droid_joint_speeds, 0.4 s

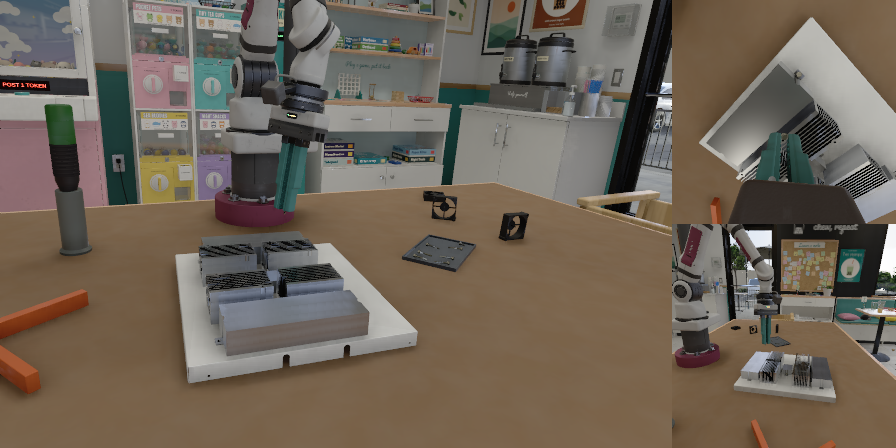R joints 1 17 128 -28 40 -120, 308 -43 114, 2 -17 -99, 84 54 -7, 6. Camera 949 -277 298, -85 43 -30, 43 90 5

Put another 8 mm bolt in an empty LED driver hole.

[0.94, 0.24, -0.29, 0.70, 0.24, -0.87, 1.00]
